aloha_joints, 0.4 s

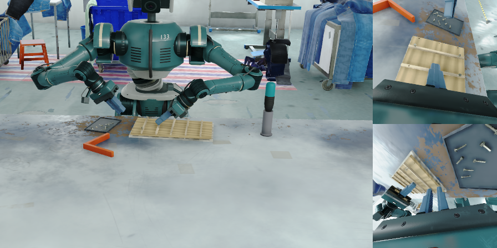R joints 55 48 -50 108 -79 80 80, 418 -109 77, -10 64 -76, -49 -70 -52, 12. L joints 66 44 -74 101 -72 59 -51, 444 46 40, -8 -73 -68, -99 10 0, 0. Torso joints 252. Base. Camera 2244 73 705, -94 4 -35, 3 100 3
[1.147, 0.761, -1.285, 1.754, -1.260, 1.033, -0.895, 0.00, 0.955, 0.830, -0.881, 1.888, -1.386, 1.400, 1.389, 0.11, 0.252, 0.000, 0.000, 0.000]

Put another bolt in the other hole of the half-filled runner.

[1.147, 0.759, -1.289, 1.752, -1.264, 1.035, -0.894, 0.00, 0.969, 0.883, -0.906, 1.783, -1.307, 1.455, 1.795, 0.11, 0.252, 0.000, 0.000, 0.000]
